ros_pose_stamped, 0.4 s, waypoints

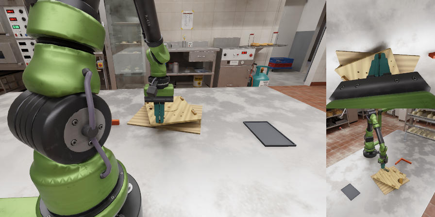R 307 -122 49, 1 0 -100, 4 100 0, 5. Camera -174 -122 314, 90 -2 -43, -3 -100 -1
pose: {position: {x: 0.3066, y: -0.1220, z: 0.0489}, orientation: {x: 0.019, y: 1.000, z: 0.002, w: 0.003}}
gripper: {position: 0.0053}

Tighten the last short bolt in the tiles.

pose: {position: {x: 0.3072, y: -0.1205, z: 0.0480}, orientation: {x: 0.143, y: 0.990, z: 0.001, w: 0.000}}
gripper: {position: 0.0056}
